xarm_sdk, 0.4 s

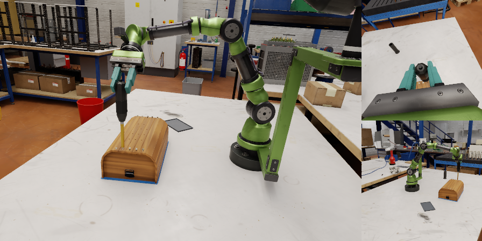R 440 255 317, -7 78 -62, 100 9 0, 31. Camera 163 890 493, 14 -92 -37, -98 -18 7
arm.set_servo_cartesian([439.9, 255.2, 316.8, -179.6, -51.7, 94.7])
arm.set_gripper_position(280)

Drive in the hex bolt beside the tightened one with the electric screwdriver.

arm.set_servo_cartesian([438.8, 256.0, 315.7, -179.1, -51.9, 94.4])
arm.set_gripper_position(0)
